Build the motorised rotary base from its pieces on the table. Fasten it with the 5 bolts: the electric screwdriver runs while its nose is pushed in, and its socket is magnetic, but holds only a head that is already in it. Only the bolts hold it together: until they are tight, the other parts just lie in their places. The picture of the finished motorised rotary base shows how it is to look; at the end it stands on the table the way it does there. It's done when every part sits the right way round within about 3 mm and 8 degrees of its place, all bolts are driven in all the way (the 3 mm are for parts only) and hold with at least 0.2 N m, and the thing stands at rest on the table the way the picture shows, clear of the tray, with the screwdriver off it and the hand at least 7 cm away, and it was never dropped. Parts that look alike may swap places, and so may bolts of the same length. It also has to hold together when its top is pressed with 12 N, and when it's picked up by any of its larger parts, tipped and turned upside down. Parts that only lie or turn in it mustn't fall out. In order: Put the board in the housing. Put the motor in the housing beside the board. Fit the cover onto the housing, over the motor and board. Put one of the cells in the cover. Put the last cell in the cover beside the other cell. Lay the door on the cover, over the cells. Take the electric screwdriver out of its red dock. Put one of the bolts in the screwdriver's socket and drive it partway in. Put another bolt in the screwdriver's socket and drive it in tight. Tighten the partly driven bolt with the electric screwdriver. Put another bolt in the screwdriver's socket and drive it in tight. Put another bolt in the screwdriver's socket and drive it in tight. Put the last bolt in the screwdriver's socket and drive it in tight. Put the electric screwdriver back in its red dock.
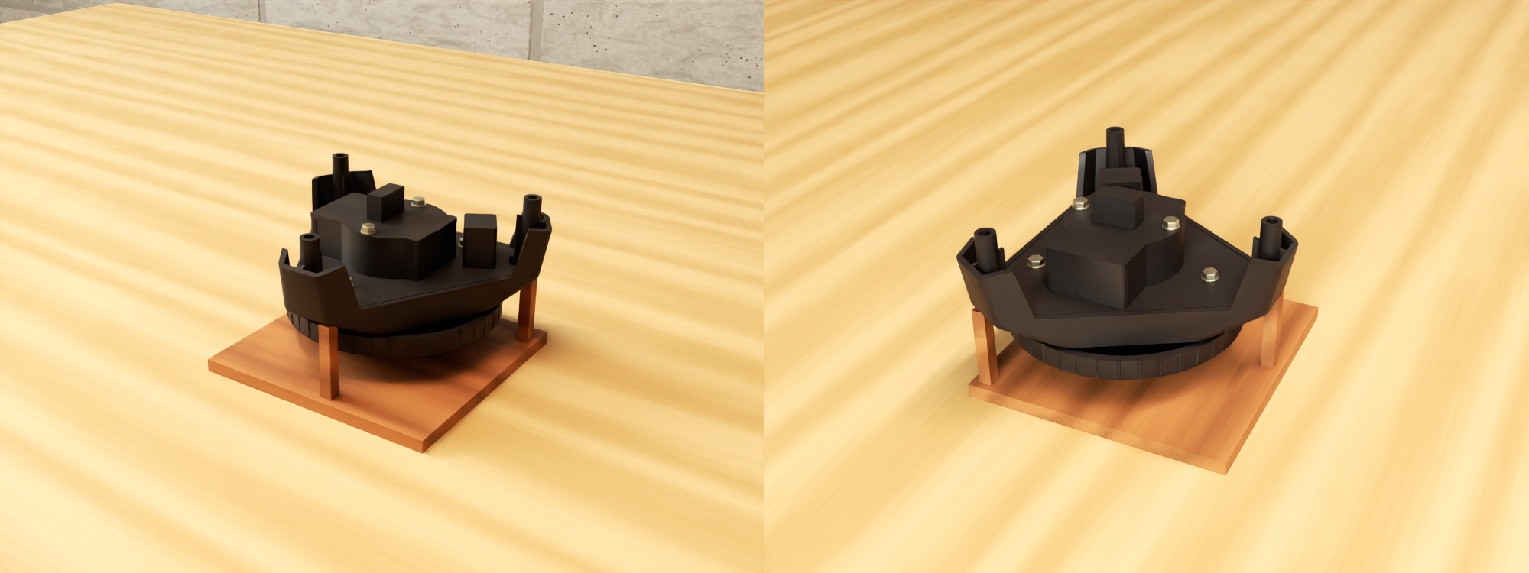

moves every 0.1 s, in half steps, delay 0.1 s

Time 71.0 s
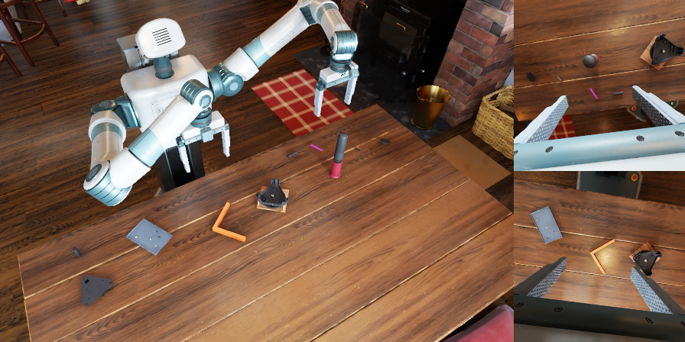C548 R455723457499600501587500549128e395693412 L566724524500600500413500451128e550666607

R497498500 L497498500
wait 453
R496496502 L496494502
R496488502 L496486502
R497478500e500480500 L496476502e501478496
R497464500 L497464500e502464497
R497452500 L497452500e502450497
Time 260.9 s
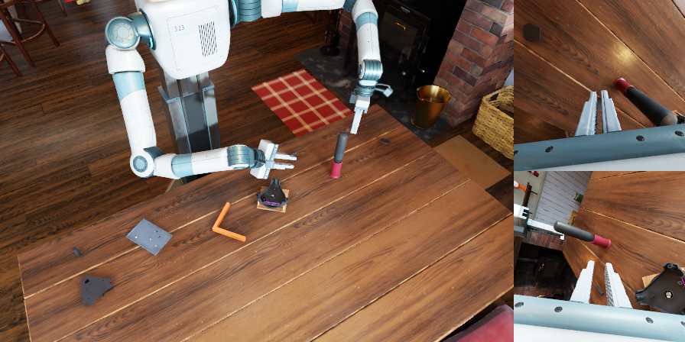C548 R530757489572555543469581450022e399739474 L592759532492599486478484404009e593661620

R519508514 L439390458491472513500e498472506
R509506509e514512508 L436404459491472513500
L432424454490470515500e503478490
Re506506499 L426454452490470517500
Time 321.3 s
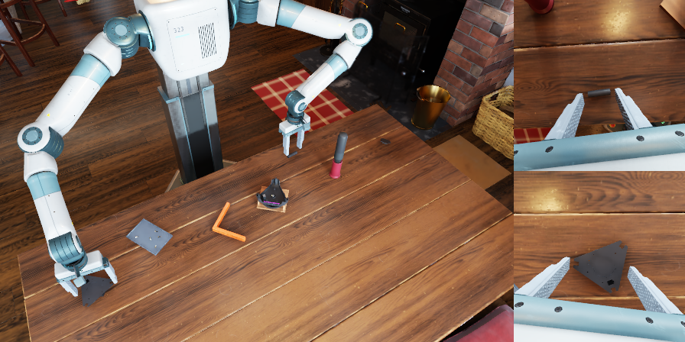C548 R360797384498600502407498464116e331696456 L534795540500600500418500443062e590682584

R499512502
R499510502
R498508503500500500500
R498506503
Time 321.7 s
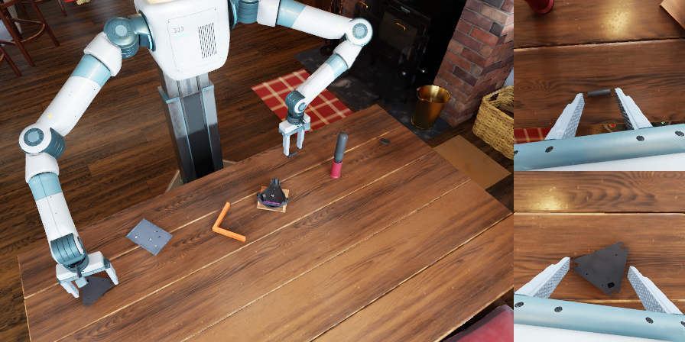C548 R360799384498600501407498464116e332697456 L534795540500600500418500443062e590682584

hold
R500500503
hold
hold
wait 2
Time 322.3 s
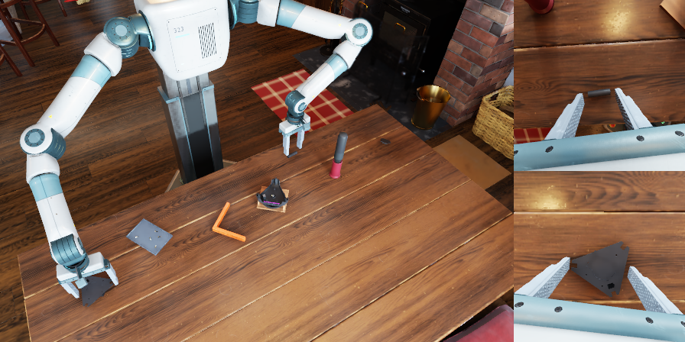C548 R359800384498600501407498464116e332697456 L534795540500600500418500443062e590682584

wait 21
R500498503500500500460
R500498503500500500460
R500498503500500500460
R500496503500500500490
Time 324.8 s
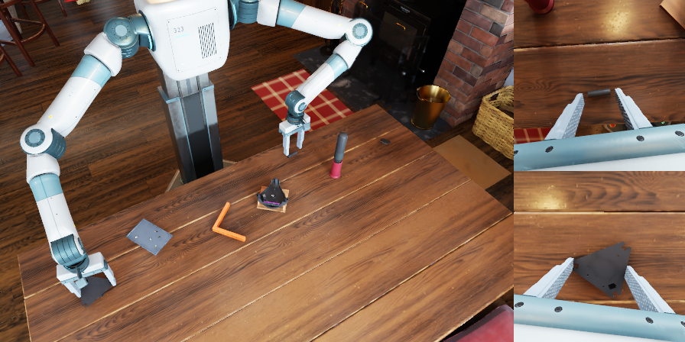C548 R359800384498600501407498464101e332697456 L534795540500600500418500443062e590682584

R500496503500500500490
R500496503500500500490
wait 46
L500498503500500500510
R499494502 L495496497498504503500
R500490503 L488490486495510506500
R506478505501500498500 L474480464488522513500
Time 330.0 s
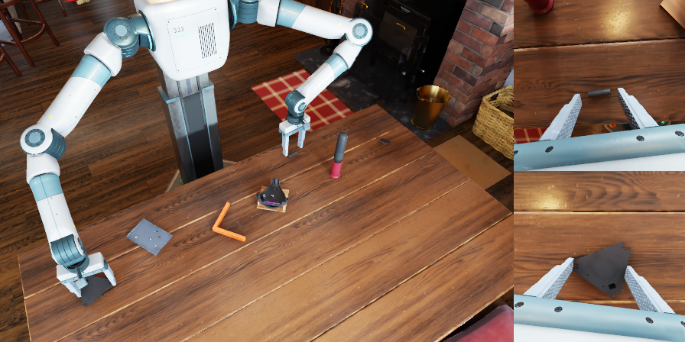C548 R359800384498600501407498464101e332697456 L534795540500600500418500443072e590682584

R515464510503502495500 L459468444482534522500
R534448522509506487500 L446458422473546527500
R558438536514510478500 L436450405468556531500e501466478
R580432550521514471500 L430444398461560531500
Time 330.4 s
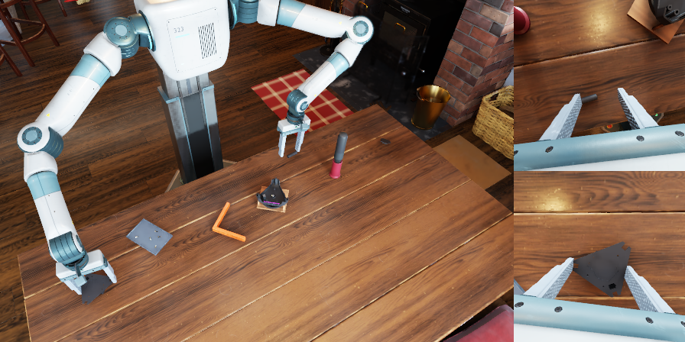C548 R361796386500600503406501465101e330695456 L528791532489599492410487458072e591679583

R594430558524516466500 L429442397458560531500
R602434563530516462500 L429440397453558528500e498472464
R607436567531516461500 L428436394449556527500e496486468
R613442569535518458500 L429434393445556525500e495494469
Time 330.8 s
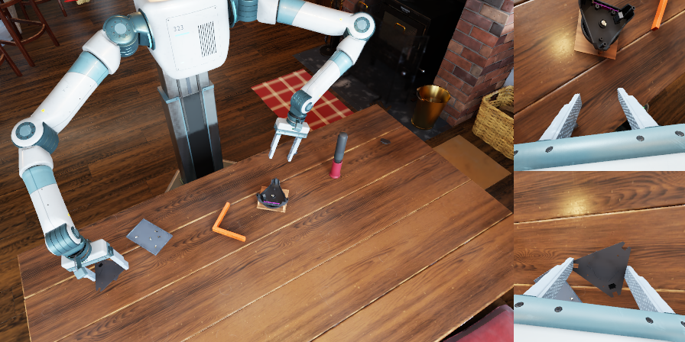C548 R375785394518597514406521474101e328692457 L517782515468592479406466495072e591674578

R616444571538518458500 L429434393442554522500
R616448571538518458500 L436438397442548520500e488514469
R613452569538516461500 L440442402441542517500e489540485
R611452565537514462500 L442442406442538515500e488574503
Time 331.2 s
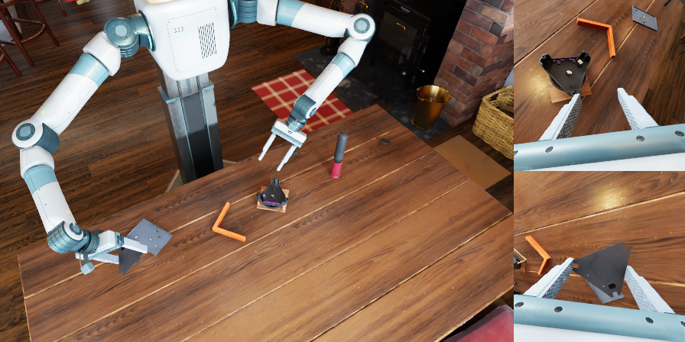C548 R394777404541586529412546490101e328694458 L505772498448578466416459534072e589673573

R607454564537514465500 L440442408438536515500e480610518
R607452564537512465500 L439438407433536514500
R611450565541512463500 L437434403429534513500
R616446568542512461500 L435432402425532512500
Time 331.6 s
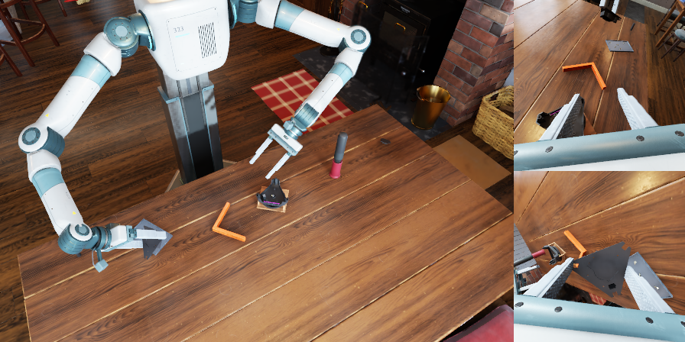C548 R411769414560569541422562508101e330699458 L495763482433560456430469564072e587687574

R619444568545512461500 L435432402423528511500
R617444570545510461500 L437434406426522511500
R619444571548510461500 L439440410430516509500
R616444571550508462500 L440448415438512507500e407618465
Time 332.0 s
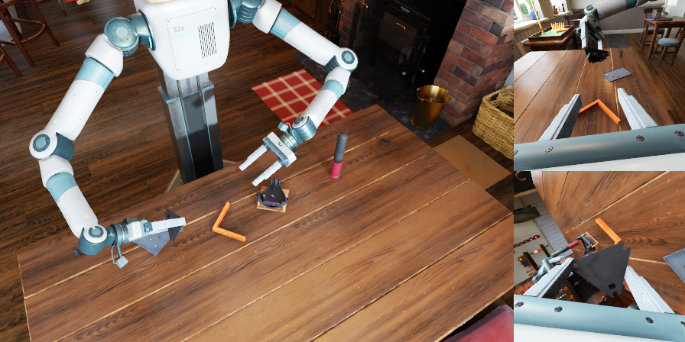C548 R430761425575544550438573529101e335707459 L485752465422536449444496583072e577710573

R616442571550506462500 L442464429454506506500
R613442569548504463500 L447480447469504505500
R610444567546502464500 L458492465
R601446562544502465500 L470498481
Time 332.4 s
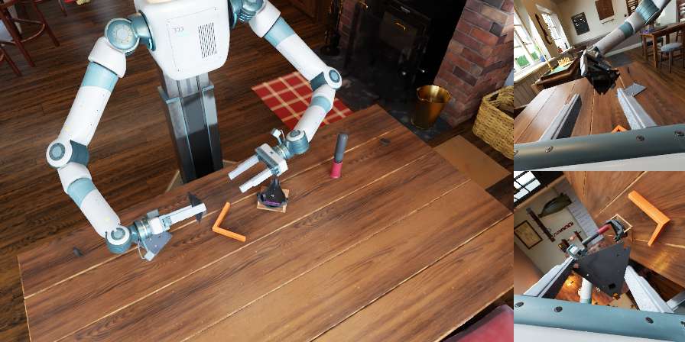C548 R449752435583512555455573551101e343718462 L476746452418519446449518584072e564726567

R581456551535500471500
R558468536527500480500
R533482519
R516490509
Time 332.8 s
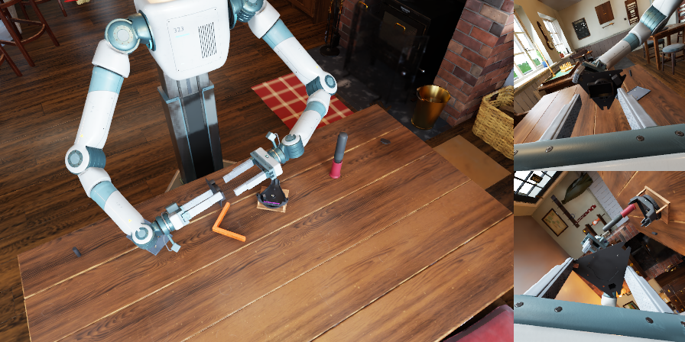C548 R463745444583486555467567567101e352728466 L472746450418516446449520584072e560728565

L499498502
hold
hold
hold
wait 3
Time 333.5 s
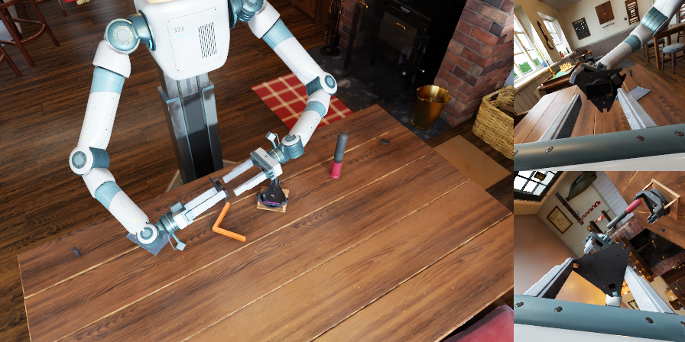C548 R465744444582483554468566569101e353729467 L472746449418516446449520583072e560728565

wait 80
L499498502
L497500500e500496493
L492500497
L486502495499498502500
L480502490
R499498504 L477504488
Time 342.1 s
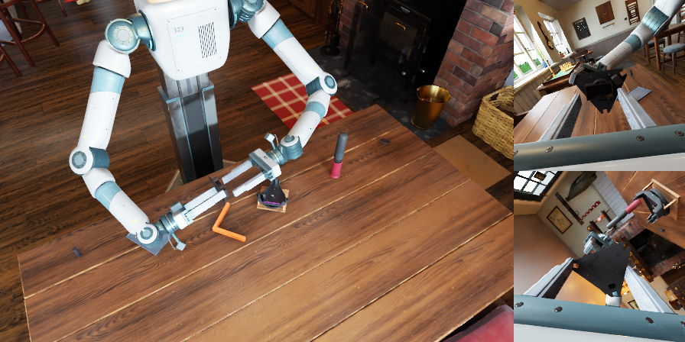C548 R465744444582483554468566569101e353729467 L470747449418516445448520583072e560728564

L476502485
L478502486
R500498503 L480502490
L485502494
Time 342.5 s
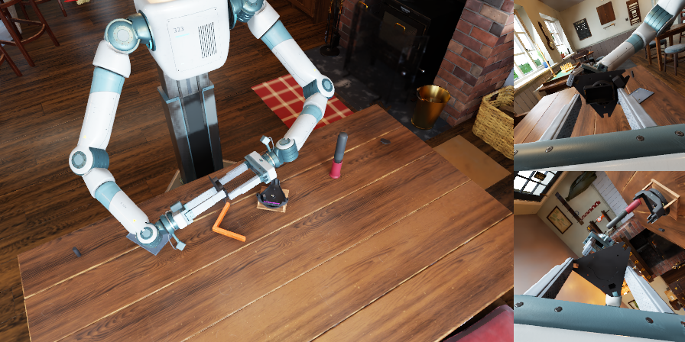C548 R465744445582483554468566569101e353729467 L466747446418515445448520583072e557729561

L490500497
hold
hold
hold
hold
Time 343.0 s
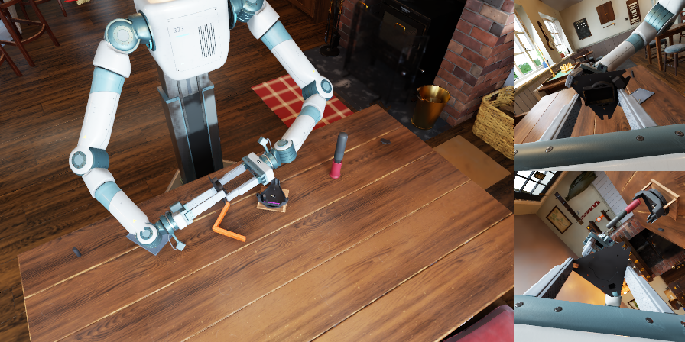C548 R465745444582483554468566568101e353729466 L465748445418516445448520583072e556729559

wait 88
L499498502497498500460
L499498502497498500460
L499498502499498502460
L499496502500500500490
L499496502500500500490
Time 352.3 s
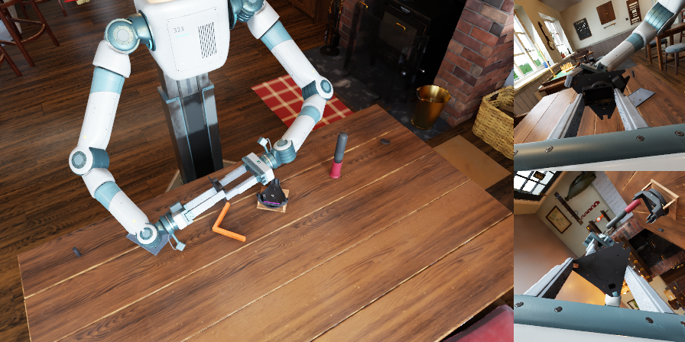C548 R465745444582484555468566568101e353729466 L465748445418516445448521583058e556730560

L499496502500500500490
hold
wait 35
R502498504500500500514
R502498504500500500513
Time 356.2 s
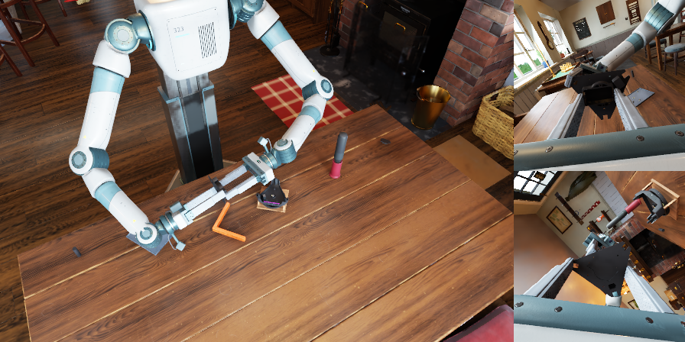C548 R465744444582483554468566569101e353729467 L465748445418516445448520583058e556729560

hold
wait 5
R499498502
R496498499
R486500495
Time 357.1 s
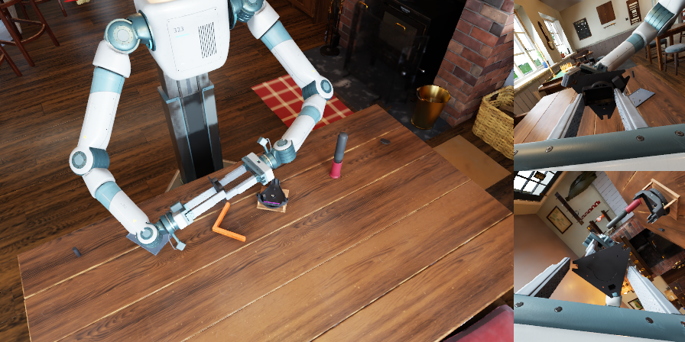C548 R465744445582483554468565569114e353729467 L465748445418516445448520583058e556730559

R475502487
R465504480 L504502505503498500500
R460506476 L510506510511498495500
R462504478 L522516518524496490500
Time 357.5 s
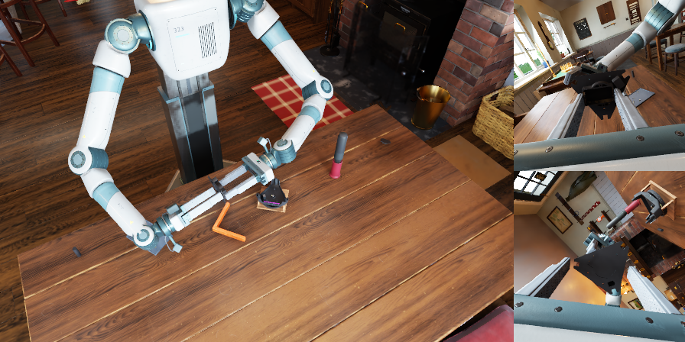C548 R462745442582483554468565569114e352728466 L465748445418516445448520583058e556729560

R470504483 L539528528540494482500e579380466
R480502490 L552538537552490478500
L561542542557486475500
R496498499 L565544544559484473500e560300430
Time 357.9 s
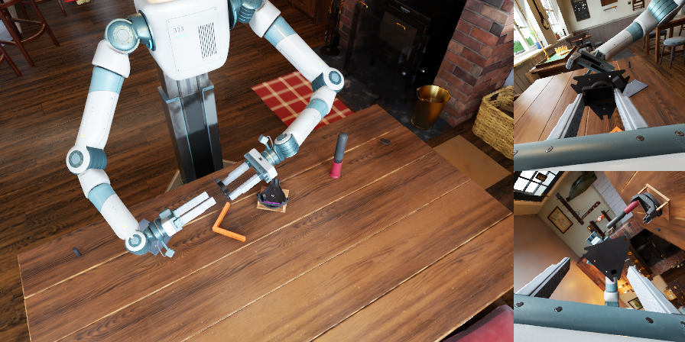C548 R456746439582483554468565569114e352727466 L469752448422532446446509584058e567714556

L565542544557482472500
L567542543557480472500
L568542546557476469500e493338431
L574546551559470466500
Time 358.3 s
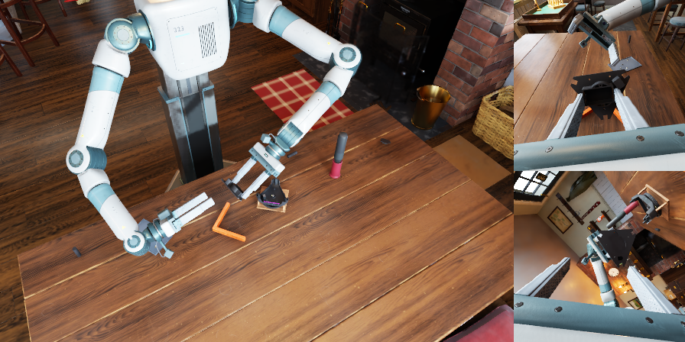C548 R456746438582483554468565569114e352727466 L479759455433558453438491578058e575683545

L579548554562466461500
L586552559563460457500
L590550560563456454500e468450455
L589546561558452450500e467476457
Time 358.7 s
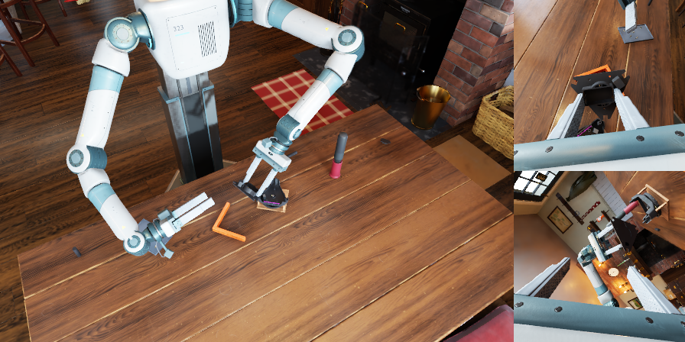C548 R456746439582483554468566569114e352726466 L491767463454582467423481561058e572664536

Re501504496 L586542562553452450500
L578540559545454451500e462506458
L569536552540460455500e462518460
Re507500497 L551532542530470465500
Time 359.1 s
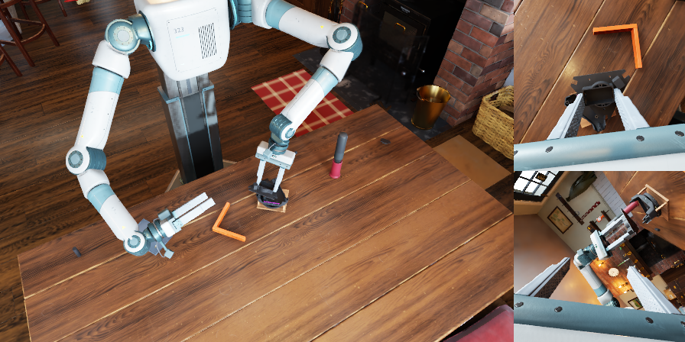C548 R456746438582483554468565569114e351727465 L506774472484598486406490534058e567659530

L531526529519480477500
hold
L503506510
hold
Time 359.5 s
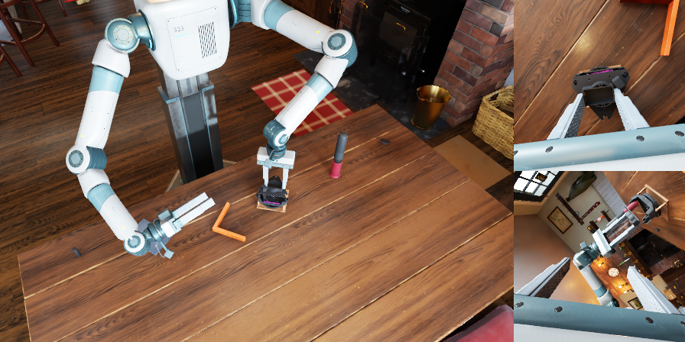C548 R456746438582483554468565569114e352727465 L513779477501600498402501520058e563663526

hold
hold
hold
hold
hold
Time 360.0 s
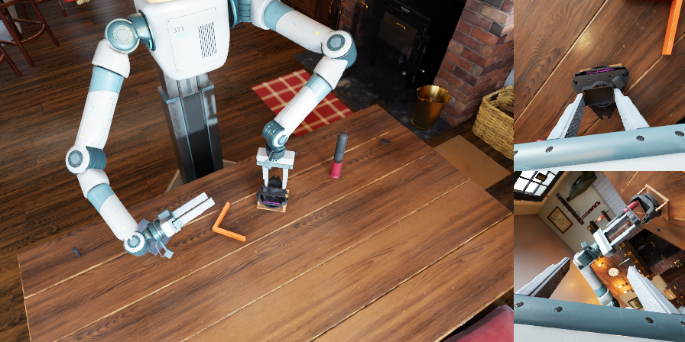C548 R456746438582483554468565569114e352727465 L513779477502600499402502519058e563663526

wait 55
L500500503
L500504503
L499510502500500503500
L499514502
L499514502
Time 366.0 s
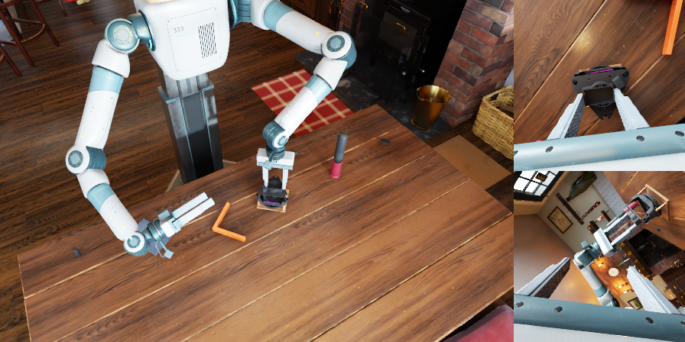C548 R456746438582483554468565569114e352727465 L512780477501600499402501519058e563664526

L499510502
hold
hold
hold
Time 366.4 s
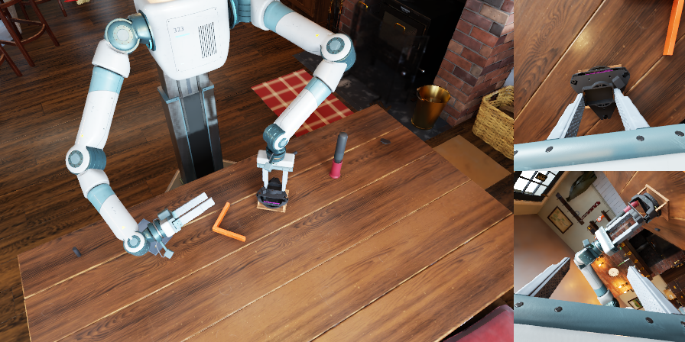C548 R456746438582483554468565569114e352727465 L512782477500600499402501519058e563665526

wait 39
L502500504
hold
L502504504
L500506503e495502497
Re507502497 L500508503
